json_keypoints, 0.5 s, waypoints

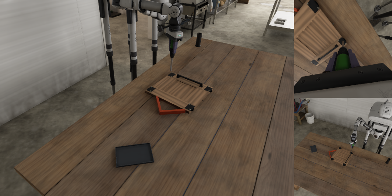R 527 -306 185, 0 1 -100, -86 51 1, 32. Base. Camera 1024 -1329 672, -44 67 -60, 83 56 0
{"arm": {"points": [527.7, -306.8, 305.1, 549.8, -319.1, 184.9, 504.8, -292.7, 185.3]}, "base": [0.0, 0.0, 0.000]}

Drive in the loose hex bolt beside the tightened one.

{"arm": {"points": [527.4, -284.5, 292.6, 535.6, -288.7, 172.5, 518.3, -278.6, 172.7]}, "base": [0.0, 0.1, 0.000]}
